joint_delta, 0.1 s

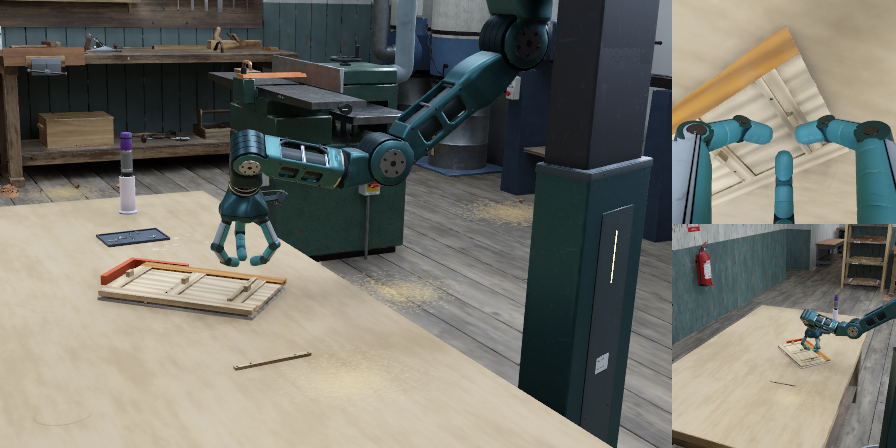R joints -66 44 58 -41 -105 -92, 355 442 69, 0 -1 -100, -85 53 -1, 26, tips 0 -21 136, 19 11 136, -18 10 137. Torso joints 623. Base. Camera -925 1497 593, 68 -69 -26, -71 -71 3

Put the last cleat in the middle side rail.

R499503499500497499501i500500500m501499500
